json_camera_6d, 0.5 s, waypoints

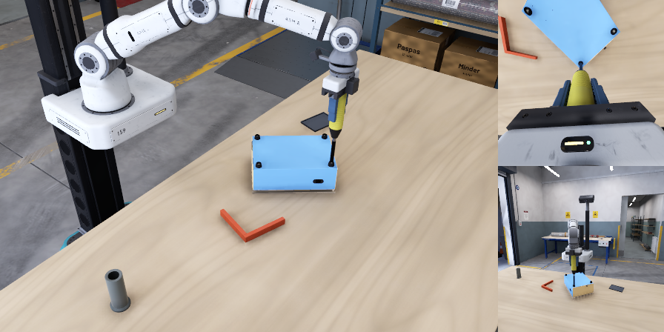R 239 -143 1372, 0 80 60, 62 -47 63, 38. Base. Camera 978, 0 -80 -60
{"arm": {"position": [0.239, -0.143, 1.372], "rotation": [-0.782, -0.374, 0.499, 0.624, -0.468, 0.626], "gripper": 0.038}, "base": [0.000, 0.000, 0.000]}

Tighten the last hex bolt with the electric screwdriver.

{"arm": {"position": [0.241, -0.144, 1.371], "rotation": [-0.782, -0.376, 0.497, 0.623, -0.470, 0.625], "gripper": 0.028}, "base": [0.000, 0.000, 0.000]}
